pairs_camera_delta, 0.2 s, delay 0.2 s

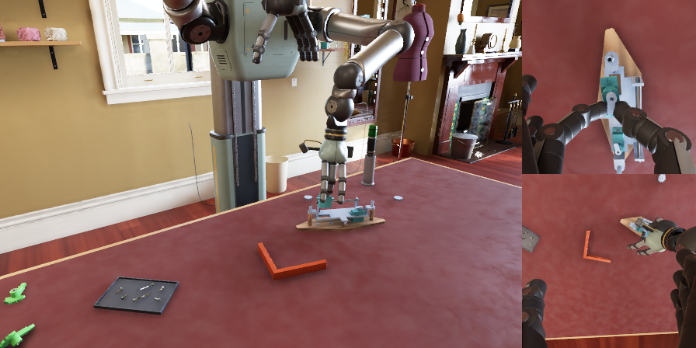R 55 -276 784, 2 94 35, 84 -20 50, 126, tips 0 -75 145, 23 74 147, 0 74 147, -23 74 147. L 190 47 958, -9 97 22, 5 -21 98, 2, tips 0 12 145, 23 -78 145, 0 -8 145, -23 -77 145. Base. Camera 1256, -2 -94 -35

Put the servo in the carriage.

R: position x=+0 y=+0 z=+0 rotation rx=+0.0 ry=+0.0 rz=+0.1 index index_x=+0 index_y=+0 index_z=+0 middle middle_x=+0 middle_y=+0 middle_z=+0 ring ring_x=+0 ring_y=+0 ring_z=+0 | L: position x=+0 y=+4 z=+1 rotation rx=+0.6 ry=+0.4 rz=+0.2 grip=-2 thumb thumb_x=+0 thumb_y=-6 thumb_z=-2 index index_x=+0 index_y=-1 index_z=+0 middle middle_x=+0 middle_y=+10 middle_z=-4 ring ring_x=+0 ring_y=+0 ring_z=+0 | base forward=+0 left=+0 turn_left=+0.0
